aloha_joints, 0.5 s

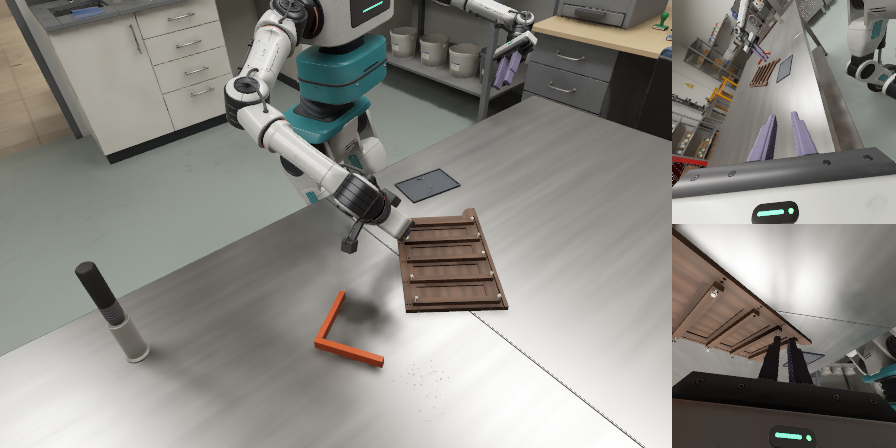R joints 61 68 -78 62 -52 80 88, 453 -410 55, 1 64 -77, -97 20 15, 14. L joints 31 70 -45 81 -37 73 -141, 439 282 124, 10 -91 -41, -77 19 -61, 27. Torso joints 344. Base. Camera 798 -1084 703, -48 61 -64, 82 56 -8
[0.535, 1.219, -0.792, 1.420, -0.638, 1.268, -2.463, 0.21, 1.066, 1.185, -1.354, 1.076, -0.910, 1.400, 1.531, 0.11, 0.344, 0.000, 0.000, 0.000]

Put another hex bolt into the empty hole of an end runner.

[0.536, 1.219, -0.793, 1.421, -0.640, 1.268, -2.462, 0.21, 1.197, 1.342, -1.395, 1.737, -1.338, 1.286, 2.017, 0.12, 0.344, 0.000, 0.000, 0.000]
